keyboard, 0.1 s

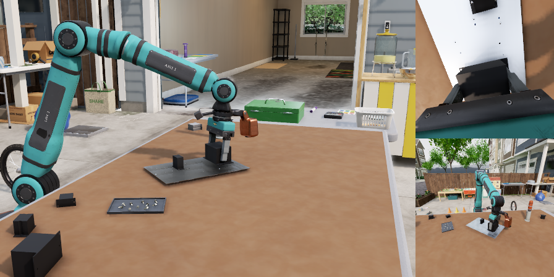R 32 432 1473, -12 99 -6, -49 0 87, 77. Camera 475, 0 25 97, 100 0 0

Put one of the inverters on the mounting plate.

> d1 f3 w1 x10
